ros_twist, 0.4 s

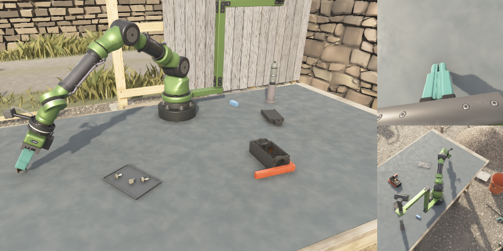R 254 -582 36, -4 -56 -83, -100 8 0, 1. Camera 1104 -386 493, -84 33 -43, 37 93 -1

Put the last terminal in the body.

twist: {linear: {x: 0.050, y: 0.176, z: 0.072}, angular: {x: 0.05, y: -0.02, z: -0.22}}
gripper: {position: 0.000}
